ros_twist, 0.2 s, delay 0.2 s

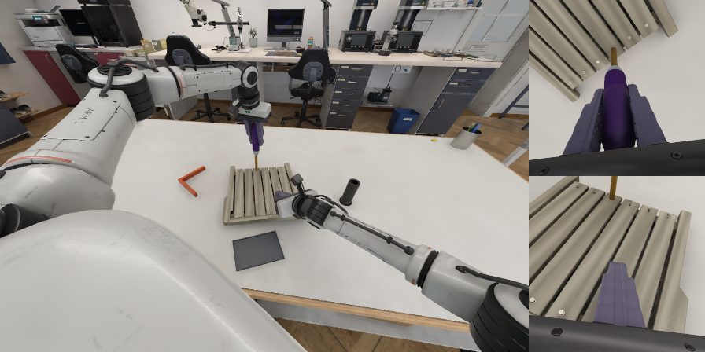R 524 288 804, 40 71 -58, 87 -49 0, 0. L 604 464 936, 23 6 -97, -27 96 0, 30. Base. Head 38 42. Camera 134 51 1309, 58 46 -67, 62 -78 0

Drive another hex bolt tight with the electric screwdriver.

right_twist: {linear: {x: 0.000, y: 0.000, z: 0.000}, angular: {x: 0.00, y: 0.00, z: 0.00}}
right_gripper: {position: 0.001}
left_twist: {linear: {x: 0.003, y: -0.001, z: 0.027}, angular: {x: 0.00, y: 0.00, z: 0.00}}
left_gripper: {position: 0.020}
cmd_vel: {linear: {x: 0.000, y: 0.000}, angular: {z: 0.00}}
head: {pan: 0.00, tilt: 0.00}
